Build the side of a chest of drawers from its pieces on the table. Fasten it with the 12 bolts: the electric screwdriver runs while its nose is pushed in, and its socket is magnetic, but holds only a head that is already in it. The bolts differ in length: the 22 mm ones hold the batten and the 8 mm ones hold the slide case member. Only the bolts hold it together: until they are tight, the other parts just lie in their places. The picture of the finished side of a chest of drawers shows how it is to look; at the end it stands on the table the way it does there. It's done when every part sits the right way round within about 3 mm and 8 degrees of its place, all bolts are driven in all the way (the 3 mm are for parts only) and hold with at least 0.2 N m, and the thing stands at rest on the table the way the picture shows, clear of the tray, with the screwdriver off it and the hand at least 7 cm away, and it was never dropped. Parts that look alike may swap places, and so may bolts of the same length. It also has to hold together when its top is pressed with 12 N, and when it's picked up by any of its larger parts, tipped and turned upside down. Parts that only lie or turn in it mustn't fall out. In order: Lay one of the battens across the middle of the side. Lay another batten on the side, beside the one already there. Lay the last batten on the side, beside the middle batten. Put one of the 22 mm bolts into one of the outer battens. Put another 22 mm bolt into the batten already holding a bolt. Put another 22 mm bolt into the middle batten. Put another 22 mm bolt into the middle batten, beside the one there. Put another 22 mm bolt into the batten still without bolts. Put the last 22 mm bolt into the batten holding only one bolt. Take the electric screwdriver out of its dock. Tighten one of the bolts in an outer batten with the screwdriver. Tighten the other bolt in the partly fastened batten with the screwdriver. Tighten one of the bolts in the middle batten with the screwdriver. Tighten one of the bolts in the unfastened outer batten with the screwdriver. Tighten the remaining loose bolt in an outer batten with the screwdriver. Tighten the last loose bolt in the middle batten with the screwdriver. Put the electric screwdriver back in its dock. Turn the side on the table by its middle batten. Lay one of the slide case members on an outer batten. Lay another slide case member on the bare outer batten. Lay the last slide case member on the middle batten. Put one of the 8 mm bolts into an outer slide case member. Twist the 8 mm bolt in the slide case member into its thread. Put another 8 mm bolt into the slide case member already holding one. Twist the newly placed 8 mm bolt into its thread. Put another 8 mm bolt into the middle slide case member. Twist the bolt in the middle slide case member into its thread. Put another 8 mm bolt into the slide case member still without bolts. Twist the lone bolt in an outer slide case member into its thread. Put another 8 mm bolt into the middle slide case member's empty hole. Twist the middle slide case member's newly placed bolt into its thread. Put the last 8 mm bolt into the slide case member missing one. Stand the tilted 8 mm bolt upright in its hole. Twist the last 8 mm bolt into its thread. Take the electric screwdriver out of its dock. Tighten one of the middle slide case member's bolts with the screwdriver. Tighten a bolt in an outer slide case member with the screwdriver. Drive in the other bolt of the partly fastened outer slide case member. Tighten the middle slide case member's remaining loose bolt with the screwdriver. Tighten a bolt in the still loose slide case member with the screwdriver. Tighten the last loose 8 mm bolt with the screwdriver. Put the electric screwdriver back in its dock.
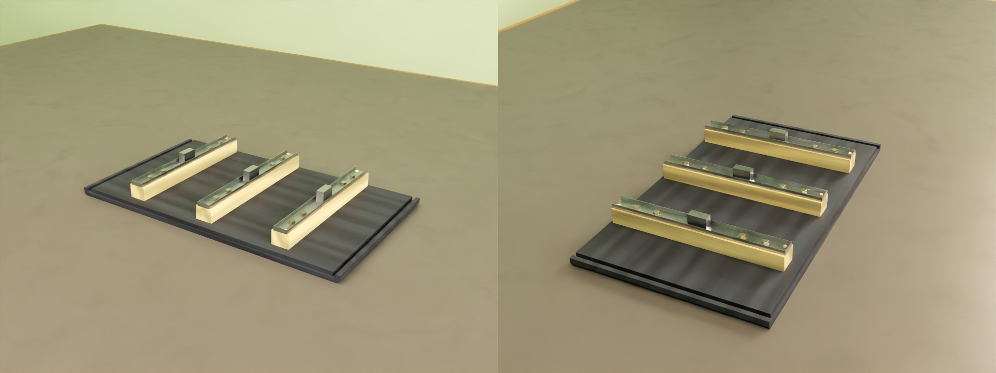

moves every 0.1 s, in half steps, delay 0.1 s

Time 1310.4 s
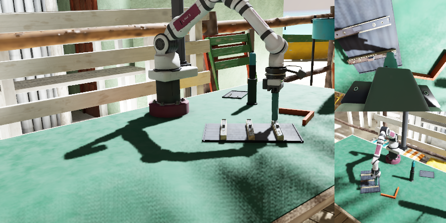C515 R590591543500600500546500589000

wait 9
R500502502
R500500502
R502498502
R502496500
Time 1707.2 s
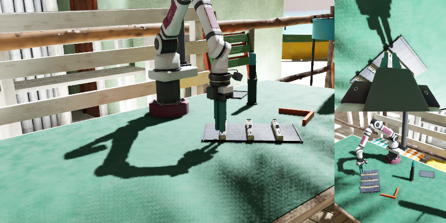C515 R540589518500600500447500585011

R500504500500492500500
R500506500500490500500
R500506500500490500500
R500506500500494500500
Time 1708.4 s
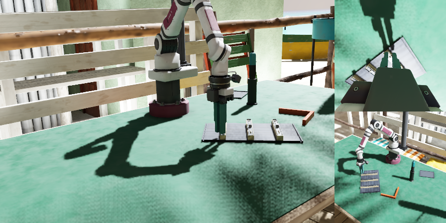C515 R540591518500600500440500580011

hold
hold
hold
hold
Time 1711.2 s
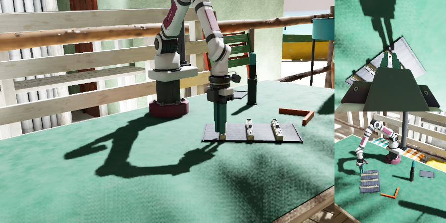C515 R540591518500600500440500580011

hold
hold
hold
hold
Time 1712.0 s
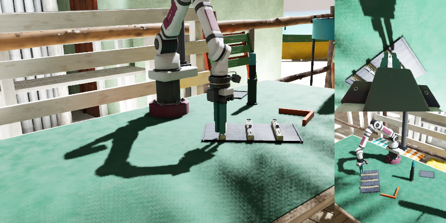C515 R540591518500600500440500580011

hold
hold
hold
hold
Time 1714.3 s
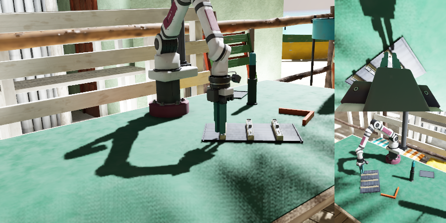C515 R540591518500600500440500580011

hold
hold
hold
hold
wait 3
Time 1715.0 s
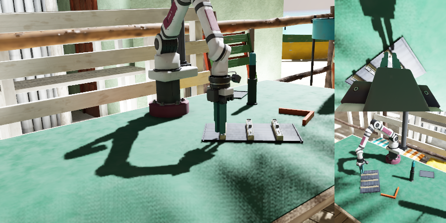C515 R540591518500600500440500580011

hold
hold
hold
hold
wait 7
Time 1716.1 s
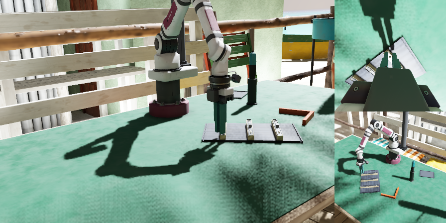C515 R540591518500600500440500580011

hold
hold
hold
hold
hold
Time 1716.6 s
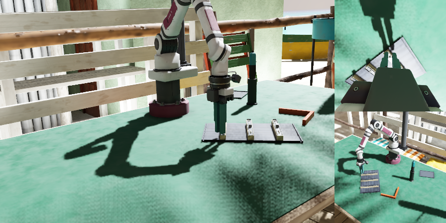C515 R540591518500600500440500580011

hold
hold
hold
hold
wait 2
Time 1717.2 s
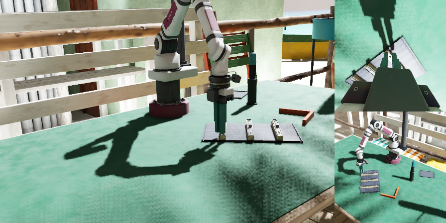C515 R540591518500600500440500580011

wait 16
R500500500500500500497
hold
R500500500500500500508
hold
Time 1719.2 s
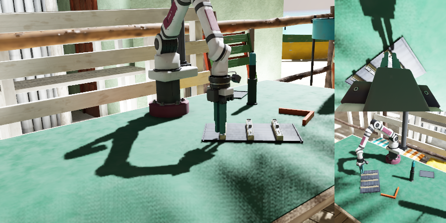C515 R540591518500600500440500580006

R500500500500498500497
R500500500500500500497
hold
R500500500500500500500
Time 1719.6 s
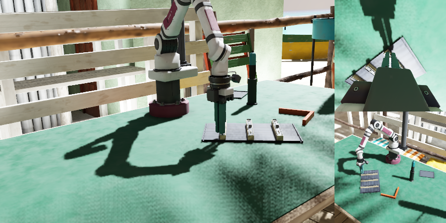C515 R540591518500600500440500580005

hold
hold
R500500500500500500508
hold
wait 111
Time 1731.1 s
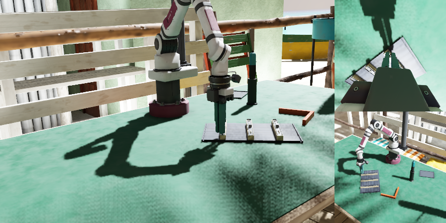C515 R540591518500600500440500580005

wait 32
R500500500496500504500
R500500500495500509500
R500498500493500511500
R502498500491500513500
R502498500488500517500
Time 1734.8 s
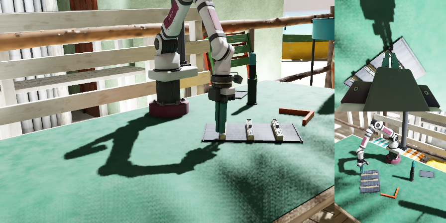C515 R540591518496600498440499580005

R502498500488500517500
R502498502488500515500
R502498502491500513500
R500498500493500511500
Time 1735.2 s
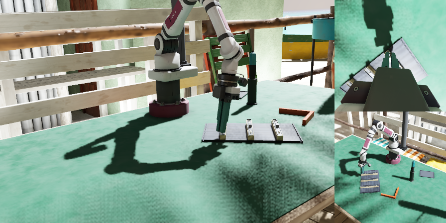C515 R540591518483598488440499580005

R500498500495500507500
R500500500
hold
hold
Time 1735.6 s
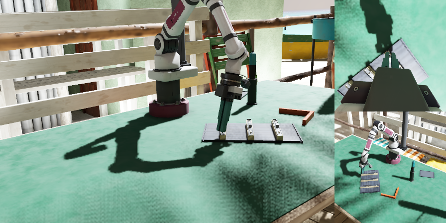C515 R540590518477596484440499580005

hold
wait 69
R500500500500500502500
R500500502498500504500
R500500502495500509500
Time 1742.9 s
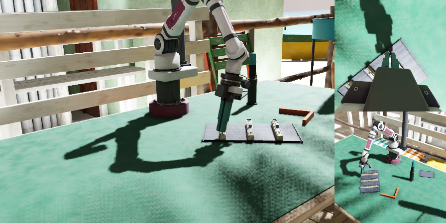C515 R540590518477596484440499580005

R500498502493500511500
R502498502492500515500
R502498502490500517500
R502498502488500517500
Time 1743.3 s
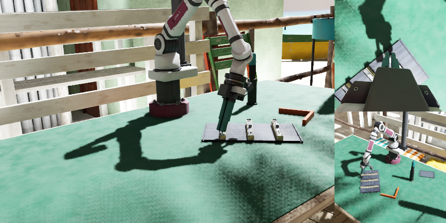C515 R540590518468592479441498580005

R502498502488500517500
R502498502492500515500
R500498500493500511500
R500500500495500507500
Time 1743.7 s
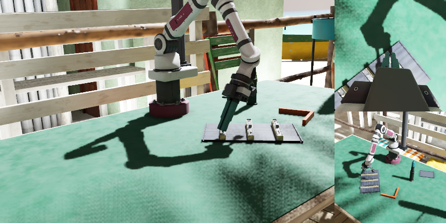C515 R540589518457586472441497581005

hold
hold
hold
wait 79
R500500500498500504500
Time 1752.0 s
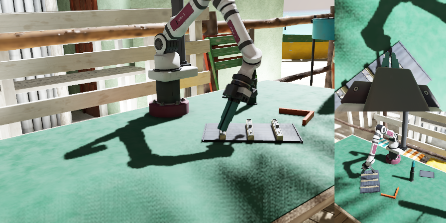C515 R541590518456585470441497581005

R500500500495500507500
R500498500491500511500
R500500502489500513500
R500500502488500515500
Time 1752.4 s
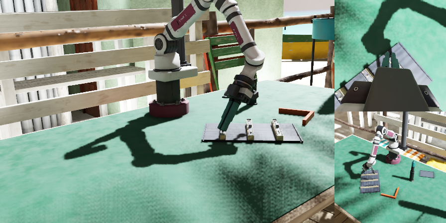C515 R541589518452581467441497581005

R502500502489500513500
R502500502491500511500
R502498502493500507500
R500498500
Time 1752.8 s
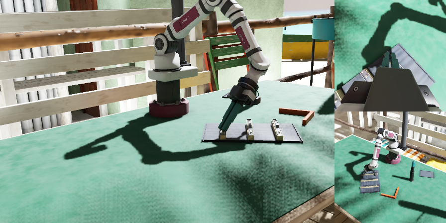C515 R541589519444574461441498581005

hold
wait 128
R500502500
R500504500
R500504500
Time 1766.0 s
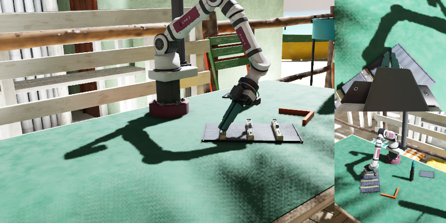C515 R541589519444572460441499581005

hold
R500502500
hold
hold
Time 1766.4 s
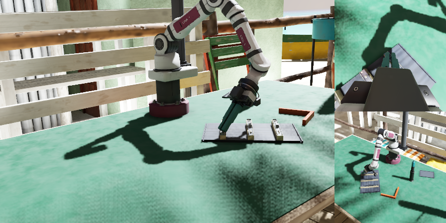C515 R541590519443572460441499581005

hold
hold
hold
hold
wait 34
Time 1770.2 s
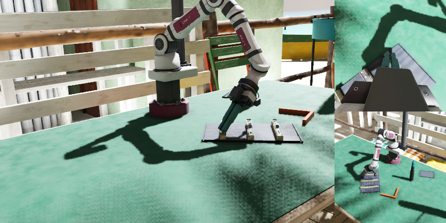C515 R541590519443572460441499581005

hold
hold
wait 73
R500500500500500500515
R500500500500500500505
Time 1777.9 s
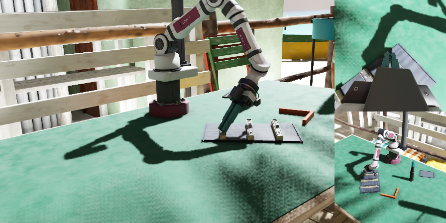C515 R541590519443572460441499581005

hold
hold
hold
hold
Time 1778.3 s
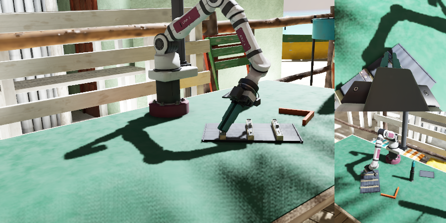C515 R541590519443572460441499581010

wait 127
R500496500
R500492500
R500486500506494503500
R500484500517484506500
R502488500533468511500
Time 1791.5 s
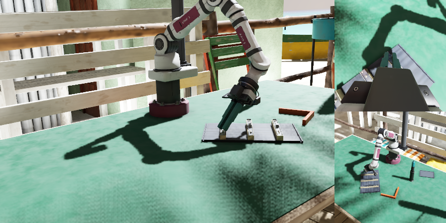C515 R541589519444572460441498581010

R502494500548452515500
R500498500548448517500
R500500500541456512500
R500500500535460508500
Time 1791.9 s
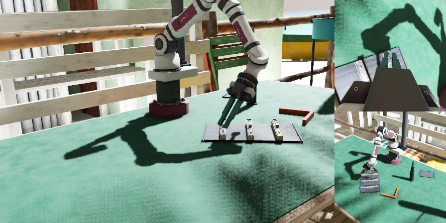C515 R541586519447578466421469553010

R500500500533462509500
R500502500531462509500
R500502500531460507500
R500500500531460505500
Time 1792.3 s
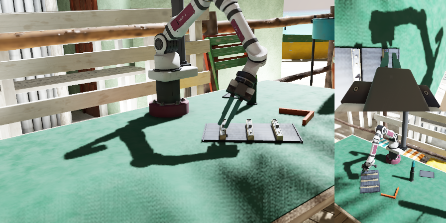C515 R541587519451583472413455519010

R500500500531460505500
R502500500529458505500
R502500500528458503500
R500500502528458503500
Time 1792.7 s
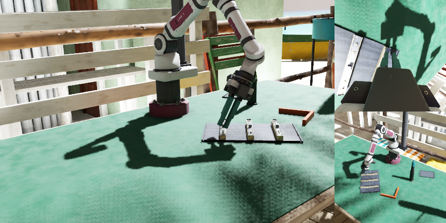C515 R541587519455587477415451482010

R500500500526456503500
R500500500526456501500
R500500500524456501500
R500500500524456499500
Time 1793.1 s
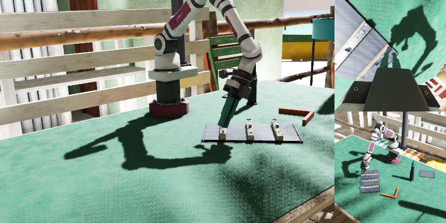C515 R541587519460590482427457446010

R500502500524454499500
R500502500522454500500
R500500500522454500500
R500500500522454498500
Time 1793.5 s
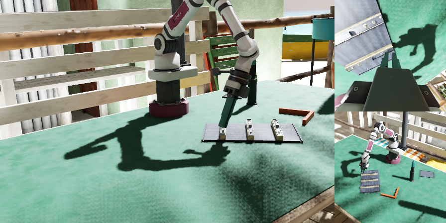C515 R541587519465593486447468422010

R502500500520454498500
R502500500518454498500
R500500500518452496500
R500500500518452496500
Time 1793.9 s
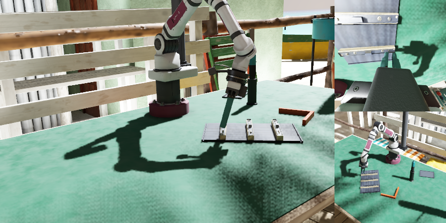C515 R541587519471595490481484403010

R500500500516452496500
R500502498516452496500
R500502500513452495500
R500500500513450495500
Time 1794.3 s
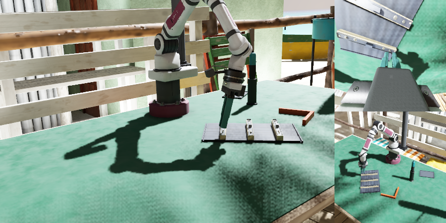C515 R541587519477597492512495401010

R500500500513450495500
R500500500512452495500
R500500500510450495500
R500500500510450495500
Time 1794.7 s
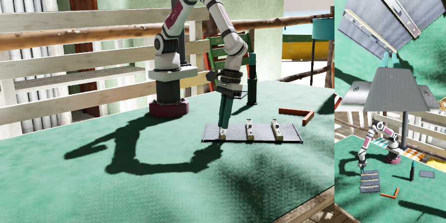C515 R541588519483598495547504412010

R500500500510450495500
R500500500509450493500
R502500500507450493500
R502500500505450493500
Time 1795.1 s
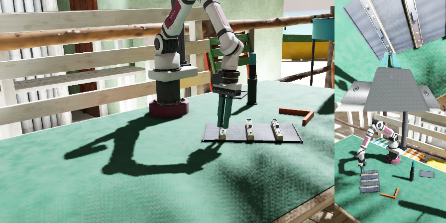C515 R541588519488599497576507435010

R500500500505450493500
R500502500505442491500
R500502502505430489500
R500504500503438492500
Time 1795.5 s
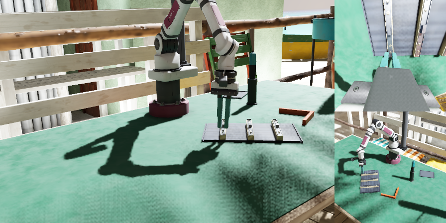C515 R542588519495600499597504474010

R500510500502460496500
R500510500500480498500
hold
hold
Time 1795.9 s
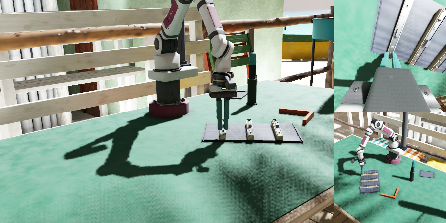C515 R542589519500600500600500507010

hold
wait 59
R500500500500500500490
hold
hold
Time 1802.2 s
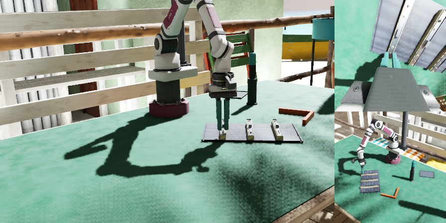C515 R542589519500600500600500507010

hold
hold
R500502500
R500506500
R500508500
